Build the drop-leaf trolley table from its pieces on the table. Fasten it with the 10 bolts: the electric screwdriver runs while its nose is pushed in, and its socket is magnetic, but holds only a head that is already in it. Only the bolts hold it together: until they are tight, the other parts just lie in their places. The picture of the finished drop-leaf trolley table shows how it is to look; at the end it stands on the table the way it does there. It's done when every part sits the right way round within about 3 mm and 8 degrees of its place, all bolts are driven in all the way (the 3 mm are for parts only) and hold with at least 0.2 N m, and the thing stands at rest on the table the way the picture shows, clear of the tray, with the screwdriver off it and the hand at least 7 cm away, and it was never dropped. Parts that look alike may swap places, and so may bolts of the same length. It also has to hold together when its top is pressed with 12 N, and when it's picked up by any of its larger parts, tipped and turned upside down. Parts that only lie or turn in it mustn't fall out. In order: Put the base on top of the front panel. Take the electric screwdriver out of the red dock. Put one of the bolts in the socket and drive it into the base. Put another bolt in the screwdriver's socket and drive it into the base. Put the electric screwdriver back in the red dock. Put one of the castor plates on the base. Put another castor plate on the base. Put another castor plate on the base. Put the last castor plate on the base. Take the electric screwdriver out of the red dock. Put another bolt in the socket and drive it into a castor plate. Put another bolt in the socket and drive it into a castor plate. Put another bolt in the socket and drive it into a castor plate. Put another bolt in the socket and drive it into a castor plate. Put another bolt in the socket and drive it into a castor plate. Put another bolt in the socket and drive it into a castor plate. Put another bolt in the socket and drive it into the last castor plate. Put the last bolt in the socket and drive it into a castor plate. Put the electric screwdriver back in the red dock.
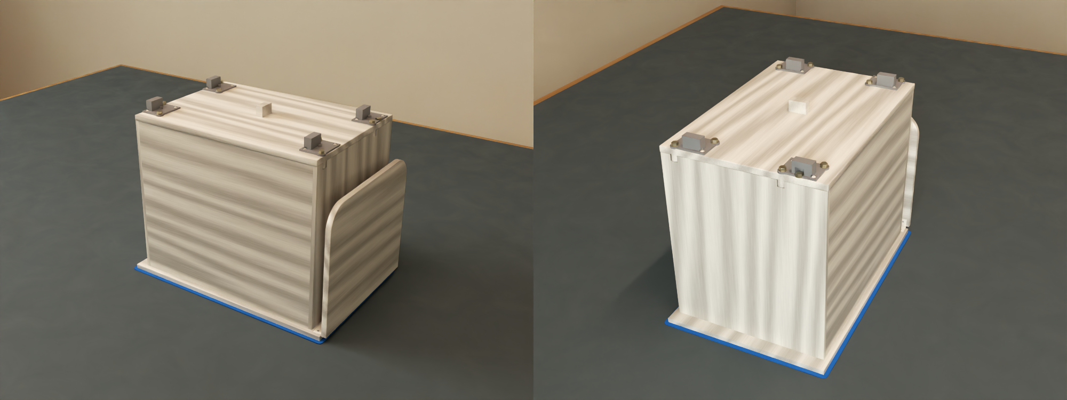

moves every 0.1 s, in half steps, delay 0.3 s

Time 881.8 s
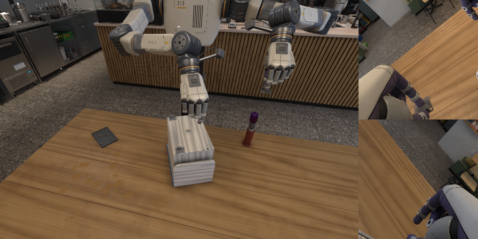C538 R515586361503600496517496402008t514531624i515563626m506544574r490540566l479539560e445548440 L576572385500600500522500598000t516463623i516443624m507456566r490459559l479460553e649534457

R437462511 L454510485500494500500
R434460513 L435518480500492500500
R432458514e442478518 L418526472500490500500
R432458514 L408532468500488500500
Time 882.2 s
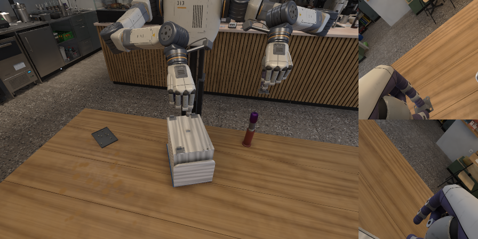C538 R504579363503600496517495402008t514531624i515563626m506544574r490540566l479539560e435547442 L572573383500600500520500598000t516463623i516443624m507456566r490459559l479460553e646537452

R434460513 L405538467499486498500
R441464514 L407544470499486498500
R449470513 L412552472500484500500
R456474510 L415560473500484500500e415538454
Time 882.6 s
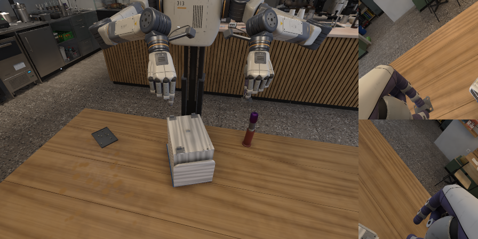C538 R491571366503600496517495402008t514531624i515563626m506544574r490540566l479539560e424543446 L554579377500600500512500599000t516463623i516443624m507456566r490459559l479460553e632547437

R465478509 L423568477498484501500
R473482507 L428576479498482501500
R483488505 L443584483500480500500
L454588485499480498500
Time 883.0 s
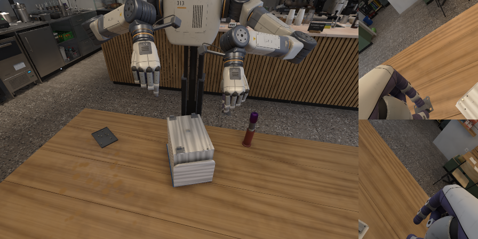C538 R482565368503600496517495402008t514531624i515563626m506544574r490540566l479539560e417541450 L537591372500600501501499600000t516463623i516443624m507456566r490459559l479460553e614555427

L471582488497484499500e456536499
L484574494498486501500
L495560498
L498552501500496500500
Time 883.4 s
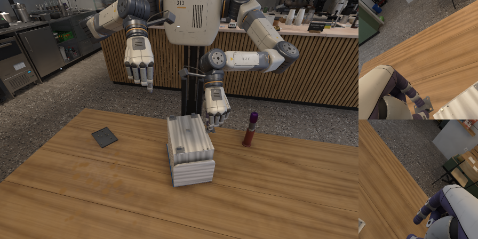C538 R479564369503600496517496402008t514531624i515563626m506544574r490540566l479539560e416540451 L527608369500600500488500599000t516463623i516443624m507456566r490459559l479460553e601564425

L500542500
L498538501
L500526500
hold
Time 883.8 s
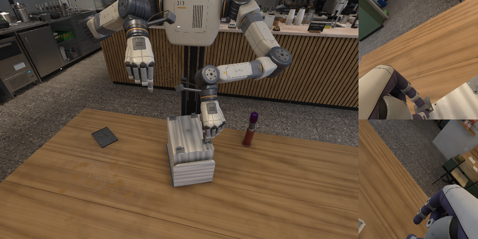C538 R479564369503600496517496402008t514531624i515563626m506544574r490540566l479539560e416540451 L526619369500600500484500599000t516463623i516443624m507456566r490459559l479460553e599568427

hold
hold
hold
hold
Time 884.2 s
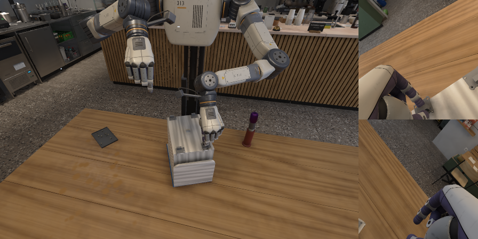C538 R479564369503600496517496402008t514531624i515563626m506544574r490540566l479539560e416540451 L526622368500600500484500599000t516463623i516443624m507456566r490459559l479460553e598570428

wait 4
L503506503497498499500
L503510503495498498500
L503514503497498497500
L501512502
L500510500
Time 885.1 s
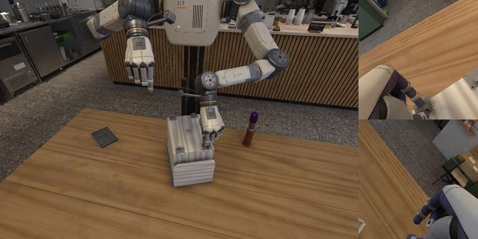C538 R479564369503600496517496402008t514531624i515563626m506544574r490540566l479539560e416540451 L527623369501600499483501599000t516463623i516443624m507456566r490459559l479460553e599570428

L499506498
L499504498
Lt500497500
L503502501500496500500t500498500i500501500
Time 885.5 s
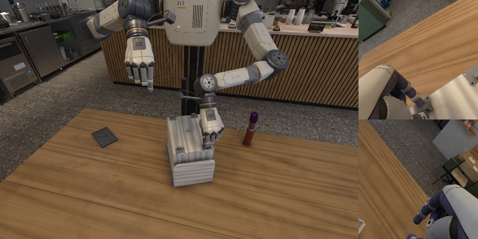C538 R479564369503600496517496402008t514531624i515563626m506544574r490540566l479539560e416540451 L527625369502600498483502598000t516463623i516444624m507456566r490459559l479460553e598571428

L503502503500494500500
L499502503i500502500
L496502500500500500500t500498499
L499502498500506500500
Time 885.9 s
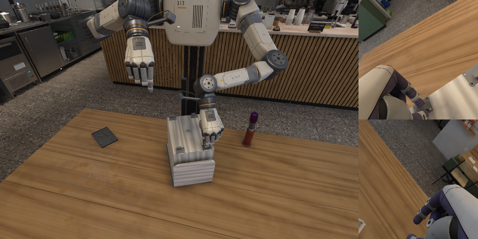C538 R479564369503600496517496402008t514531624i515563626m506544574r490540566l479539560e416540451 L527625369502600498481502598000t516461623i516445624m507456566r490459559l479460553e598571429

L501502497500510500500t500498499
L503502501500508500500i500502499
L499502503
L498502501500498500500
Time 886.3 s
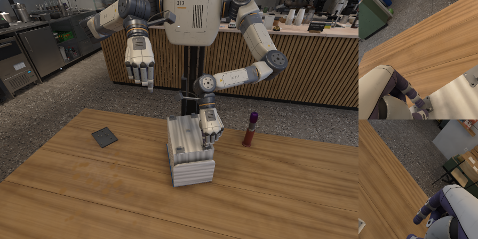C538 R479564369503600496517496402008t514531624i515563626m506544574r490540566l479539560e416540451 L527625369502600498483502598000t516461623i516445624m507456566r490459559l479460553e598571429

L497502499500496500500t500498500
L499502498500496500500
hold
hold
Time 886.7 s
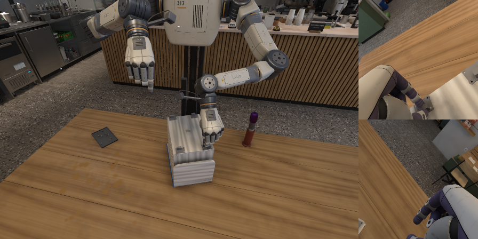C538 R479564369503600496517496402008t514531624i515563626m506544574r490540566l479539560e416540451 L527625369502600498484503599000t516460623i516445624m507456566r490459559l479460553e598571429

hold
hold
hold
Le463598570
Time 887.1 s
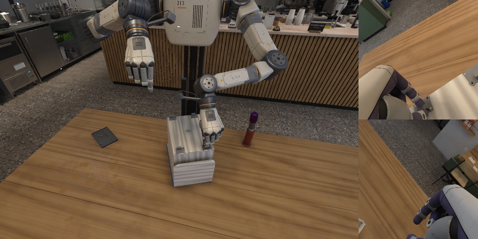C538 R479564369503600496517496402008t514531624i515563626m506544574r490540566l479539560e416540451 L527625369502600498483503598000t516461623i516445624m507456566r490459559l479460553e598572429

hold
hold
hold
Lt500499500i500501500
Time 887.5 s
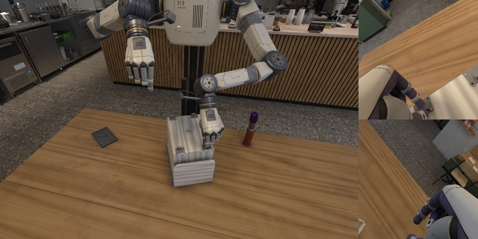C538 R480564369503600496517496402008t514531624i515563626m506544574r490540566l479539560e416540451 L526625369501600498484502599000t515461623i516445624m507456566r490458559l479460553e594582436

Lt500501500i500499500
L504500500t500502500i500497500
L504500500
hold
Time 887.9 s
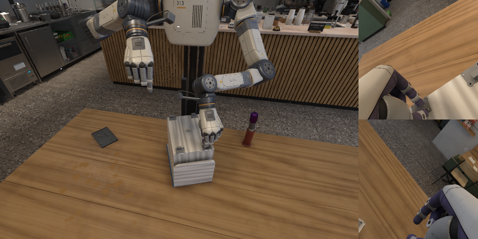C538 R479564369503600496517496402008t514531624i515563626m506544574r490540566l479539560e416540451 L526625369501600498483502599000t515461624i516445624m507456566r490458559l479460553e593584437

Lt500503500i499497500
hold
Lt500502500i499497501
Lt500503500m500500503r500501503l500501502
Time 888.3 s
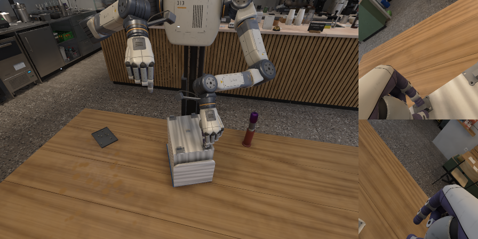C538 R479564369503600496517496402008t514531624i515563626m506544574r490540566l479539560e416540451 L527625369502600498483503598000t515463623i517443624m507456566r490458559l479460553e594584438

Li500498501m500500505r500501504l500501503
L500492500
L500482500m500500502
L499468498t500501500i500499500m500500502r500500502l500500502
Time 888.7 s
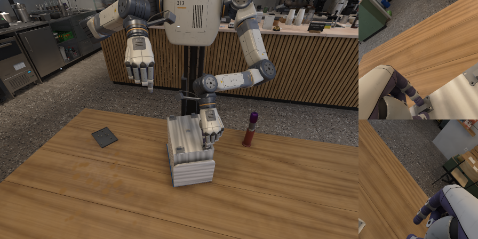C538 R479564369503600496517496402008t514531624i515563626m506544574r490540566l479539560e416540451 L527625369502600498483503598004t515467623i516440625m507456568r490459561l479460555e594584437

L500460500t500502501m500500502r500500502l500500502
L500460500i499499501m500500503r500500502l500500503
L500466500r500500502
L499478498i500499500
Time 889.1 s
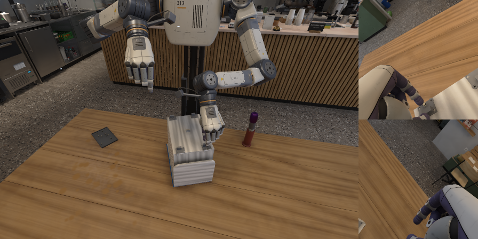C538 R479564369503600496517496402008t514531624i515563626m506544574r490540566l479539560e416540451 L527620369502600498483503598006t515468624i516438625m507456572r490460564l479461557e594582436

L500490500
hold
Lm500500501
hold
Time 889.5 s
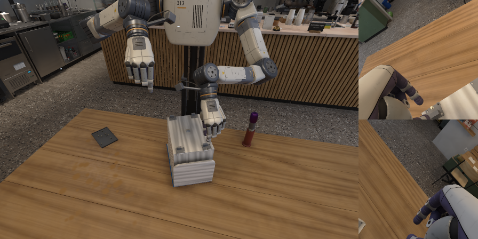C538 R479564369503600496517496402008t514531624i515563626m506544574r490540566l479539560e416540451 L527615369502600498483503598008t515469624i515437625m507456574r490460566l479461559e594581435

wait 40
Lt500501500i499498501
Lt500510502i500487503m499499512r500501505l500501501
Lt500525502i502475502m498491531r499500524l501503515
Lt500535500i504466499m496463547r497474550l499490539
Lt500533497i505472497m498441538r496446550l494457546
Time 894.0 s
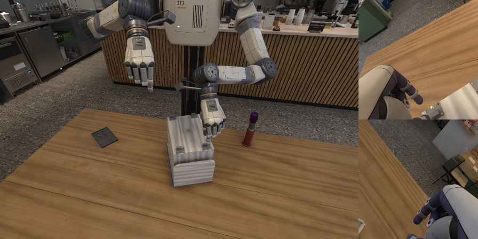C538 R479564369503600496517496402008t514531624i515563626m506544574r490540566l479539560e416540451 L527615369502600498483503598012t515472625i515433627m506457577r490460567l479461560e594581435

Li504482496m499447518r498436529l492435527
Lr500463508l494449506
Lm501490499r501483498l499475494
Lr500492499l500491495
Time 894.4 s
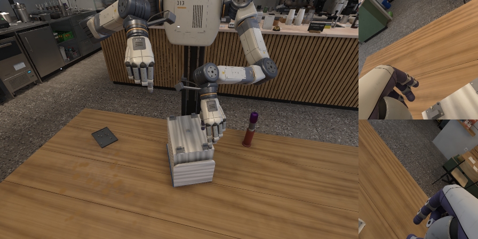C538 R479564369503600496517496402008t514531624i515563626m506544574r490540566l479539560e416540451 L527615369502600498483503598094t515509624i520397625m503404626r487413624l474424610e594581435

hold
hold
hold
hold
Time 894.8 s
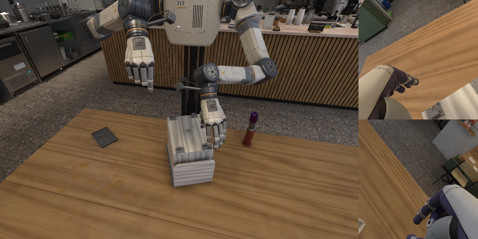C538 R479564369503600496517496402008t514531624i515563626m506544574r490540566l479539560e416540451 L527615369502600498483503598096t515512623i521399626m504394625r487394622l473400604e594581435

hold
L506498499503500503500
L517492499509500505500
L534484498515502511500
L550476500522502515500
L566474502528502519500
L573474504533504521500
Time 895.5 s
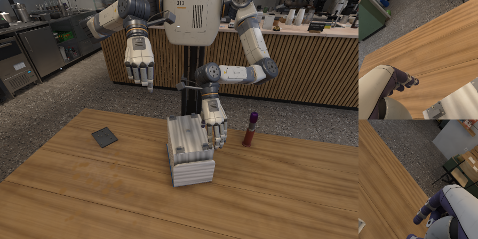C538 R479564369503600496517496402008t514531624i515563626m506544574r490540566l479539560e416540451 L529614369499600502483498599096t515512623i521399626m504394625r487393622l473399604e597580435

L576474505534504524500e560474509
L577476506533504525500
L576480509530504529500
L574482514527504532500
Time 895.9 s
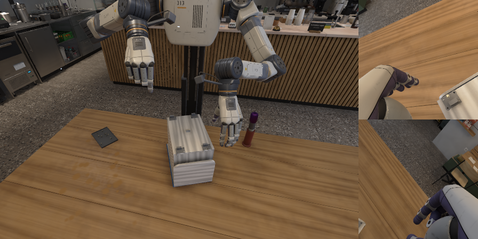C538 R479564369503600496517496402008t514531624i515563626m506544574r490540566l479539560e416540451 L541609370487597521487477596096t515512623i521399626m504394625r487393622l473399604e608577437

L572486517523504534500
L571488518521504534500
L569490518520504537500
L567492519518502538500
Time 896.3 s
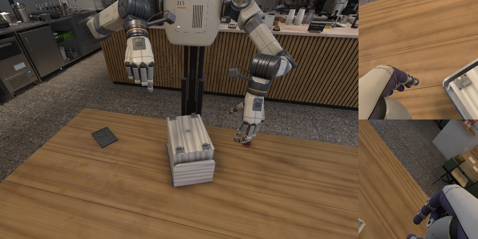C538 R479564369503600496517496402008t514531624i515563626m506544574r490540566l479539560e416540451 L556604373468586540497456590096t515512623i521399626m504394625r487393622l473399604e619574442

L563496521514500538500
L560498524510498539500
L557500528507496541500
L558502529507496541500
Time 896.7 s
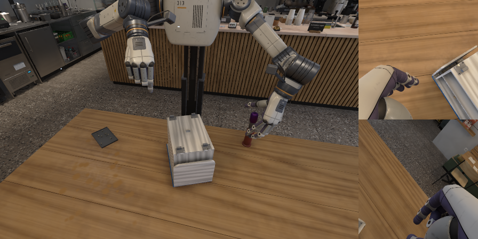C538 R479564369503600496517496402008t514531624i515563626m506544574r490540566l479539560e416540451 L569602378449569552511446583096t515512623i521399626m504394625r487393622l473399604e626573450

L556504530505494541500
L553504532502492540500
L549508533499488538500
L548512536494486537500
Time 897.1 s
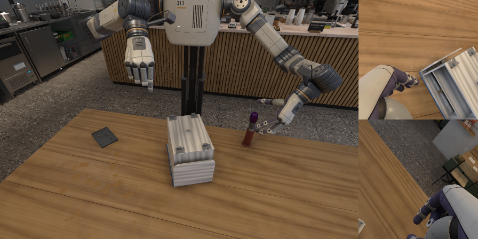C538 R479564369503600496517496402008t514531624i515563626m506544574r490540566l479539560e416540451 L580601383431550553524447581096t515512623i521399626m504394625r487393622l473399604e632576460

L548516541492484536500
L546518541492482536500
L544520542490480533500
L546524546487476530500
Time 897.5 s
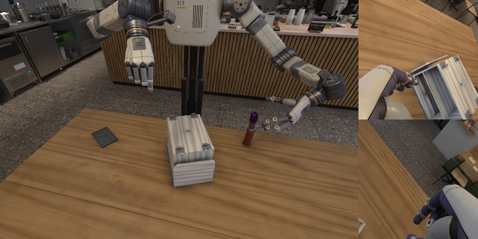C538 R479564369503600496517496402008t514531624i515563626m506544574r490540566l479539560e416540451 L589602390416530545530457585096t515512623i521399626m504394625r487393622l473399604e633581472

L545526548483474527500
L544530551483472527500
L542534552484470524500
L540538553483468520500
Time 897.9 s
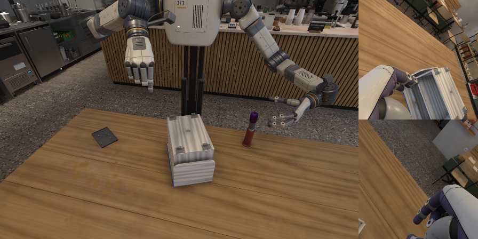C538 R479564369503600496517496402008t514531624i515563626m506544574r490540566l479539560e416540451 L598605398406514530525470592096t515512623i521399626m504394625r487393622l473399604e630588487

L536540554483468516500
L534542555481466512500
L533544558481466510500
L532546560482464510500
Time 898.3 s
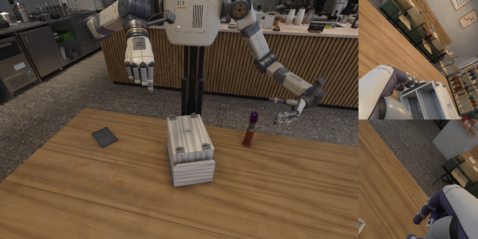C538 R479564369503600496517496402008t514531624i515563626m506544574r490540566l479539560e416540451 L606612408400501508507485599096t515512623i521399626m504394625r487393622l473399604e621595502

L530546561483464507500
L529550562484464503500
L527548558485466500500
L520544552485468500500
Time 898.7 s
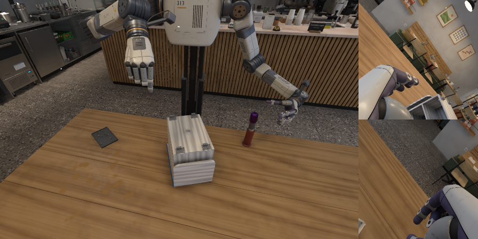C538 R479564369503600496517496402008t514531624i515563626m506544574r490540566l479539560e416540451 L613620418402494484484497599096t515512623i521399626m504394625r487393622l473399604e609600513

L514536542489476500500
L509526531492482501500
L507516517496490500500
L503508507
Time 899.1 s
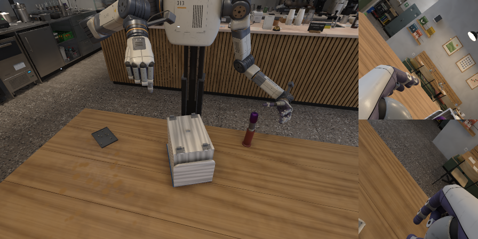C538 R479564369503600496517496402008t514531624i515563626m506544574r490540566l479539560e416540451 L618629429408491462461508592096t515512623i521399626m504394625r487393622l473399604e599603519

hold
L500500500500500500500
hold
hold
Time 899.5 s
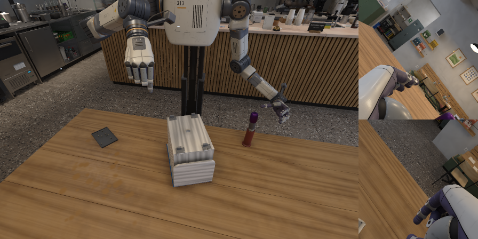C538 R479564369503600496517496402008t514531624i515563626m506544574r490540566l479539560e416540451 L619632432411489456455510589096t515512623i521399626m504394625r487393622l473399604e597603519

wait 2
L497502499
L483504492
L462510483
L438512472
L419512463e454512498
L410510458498498501500
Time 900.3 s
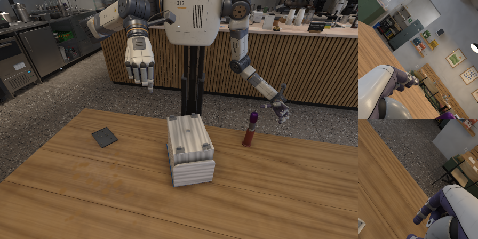C538 R479564369503600496517496402008t514531624i515563626m506544574r490540566l479539560e416540451 L617633431411489456455510589096t515512623i521399626m504394625r487393622l473399604e595604519

L413508459
L423502463
L434496467e467504499
L436492468e483498507
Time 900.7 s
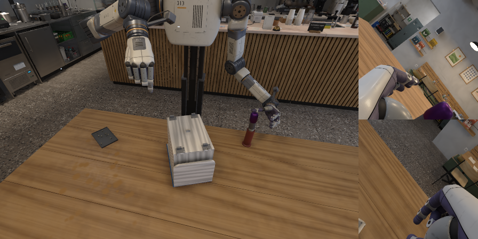C538 R479564369503600496517496402008t514531624i515563626m506544574r490540566l479539560e416540451 L601635423411489456455511589096t515512623i521399626m504394625r487393622l473399604e585606518

L443492472e499496513
L454494478
L467496484e503498507
L476496489
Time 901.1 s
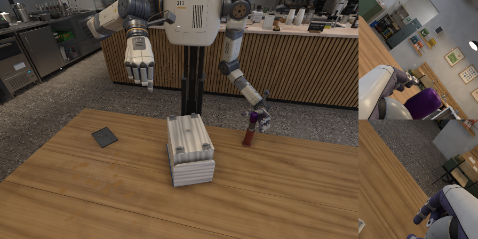C538 R479564369503600496517496402008t514531624i515563626m506544574r490540566l479539560e416540451 L588634417411489456455511588096t515512623i521399626m504394625r487393622l473399604e580606519

L481498491
L489498494
hold
hold
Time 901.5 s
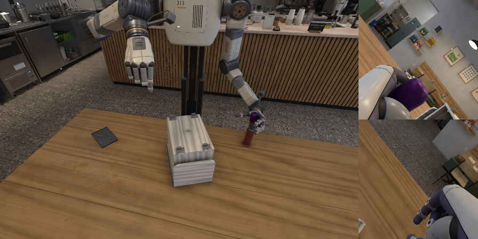C538 R479564369503600496517496402008t514531624i515563626m506544574r490540566l479539560e416540451 L581633413411489456455511588096t515512623i521399626m504394625r487393622l473399604e580606519

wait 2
Lt501498501i500501500m500501500
Lt506484504i501530500m500515500r500506501l499497499
Lt513461502i500558479m501552483r501539497l501516505
Lt514440490i499557448m501563457r502569467l504551497
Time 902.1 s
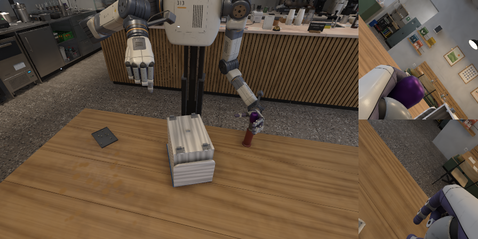C538 R479564369503600496517496402008t514531624i515563626m506544574r490540566l479539560e416540451 L580633413411489456455511588096t515512623i521400626m504394625r487393622l473399604e580606519

Lt513440477i500526441m501546445r503560441l507565469
Li500501460m500515458r502530445l505544447
Lt503482486i500495482m500502479r500504471l501514455
Lt501495494i500496487m500499485r500499490l498497476
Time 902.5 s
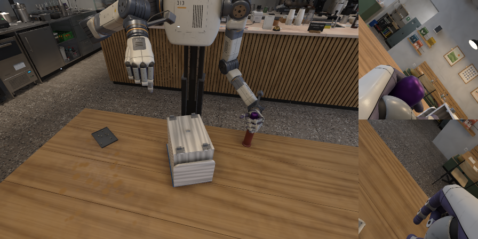C538 R479564369503600496517496402008t514531624i515563626m506544574r490540566l479539560e416540451 L580633413411489456455511588000t530454618i521463581m505458586r489460592l477449600e580606519

Lt501495496i500495487m501498485r500497491l499496486
L503496503t498491494i500494486m501496485r501496490l500495485
L504484505t499491494i500492485m501495484r500496489l500494485
L504472505502500499500t500492494i500491485m501493485r500495489l500493484
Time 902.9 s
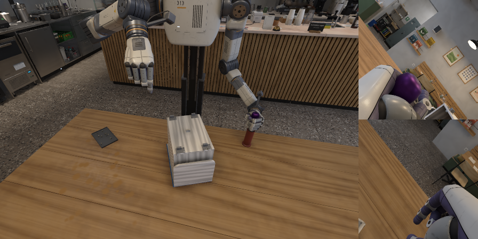C538 R479564369503600496517496402008t514531624i515563626m506544574r490540566l479539560e416540451 L580633412411488456455511589000t534442606i520464575m505463575r490467568l478466566e579606519

L503466503t501491493m501493484r500494489
L501458502t500490494i501491484m501492484r500493488l501492484e523490529
L498448501t500493495m501491483r500492487
L498436501t499492496m501491482l501492484e526484535
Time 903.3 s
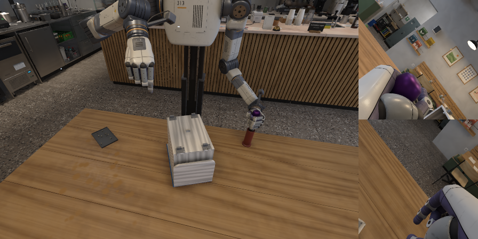C538 R479564369503600496517496402008t514531624i515563626m506544574r490540566l479539560e416540451 L580629413411488456455511589000t535439603i520464574m505464574r491468567l478467565e580606521

R500500500 L500424500t499492495i500491484r500492487
L501420502l501492483
L501422502t499491494i500491483m501491482r499491487
L500432500t498490494
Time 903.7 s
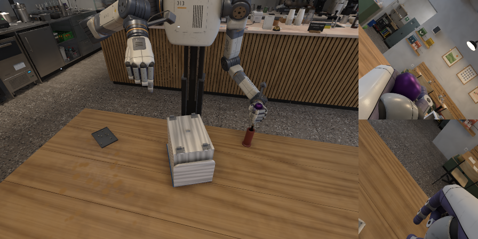C538 R479564369503600496517496402008t514531624i515563626m506544574r490540566l479539560e416540451 L580617413411488456455510589000t535438603i520465574m505464574r491468566l479468564e585603528

L500446500m501491481l501492483e525488518
L499464498t498490494e528488514
L500482500t498489494i501491483
Lt498489493m502491481l501492482
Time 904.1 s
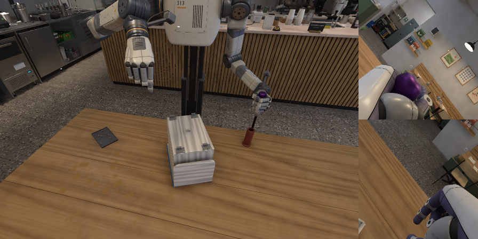C538 R479564369503600496517496402008t514531624i515563626m506544574r490540566l479539560e416540451 L580603413411489456455511589000t535437603i519465574m505465573r491469564l479468564e588600532

Lt498488493i501492482
Lt498488492r500490489
Lm502491480
Lt497487491l501491483
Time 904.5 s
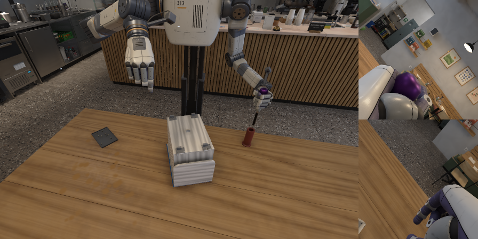C538 R479564369503600496517496402008t514531624i515563626m506544574r490540566l479539560e416540451 L580601413411488456455511589000t535437603i520465574m505465573r491469564l479469563e591599533

Li500492482m501491480
Lt497487491
L498498501501500497500t497487490
Li501492481
hold
Lr499490490
hold
